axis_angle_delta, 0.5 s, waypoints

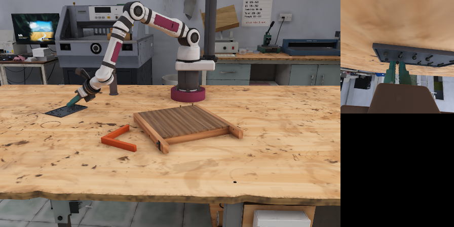R 179 -518 21, -33 -75 -57, 91 -40 0, 6. Camera 1349 -32 384, -94 -4 -33, -4 100 -1

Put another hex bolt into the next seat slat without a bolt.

position: 1.3 6.8 4.3; rotation: 0.93 -0.36 -0.02 12.5; gripper: 0.6
